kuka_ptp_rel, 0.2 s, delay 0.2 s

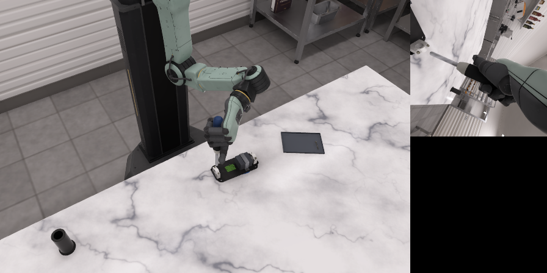R joints -18 -2 120 -75 -97 -17, 446 -133 199, -33 -89 -33, 94 -33 -3, 0, tips 80 114 95, 28 38 83, 6 37 69, -16 38 60. Torso joints 625. Camera 1016 -461 996, -55 34 -76, 53 85 0

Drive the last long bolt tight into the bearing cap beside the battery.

PTP_REL {A1 -0.07, A2 -0.25, A3 -0.02, A4 0.00, A5 0.02, A6 0.31}
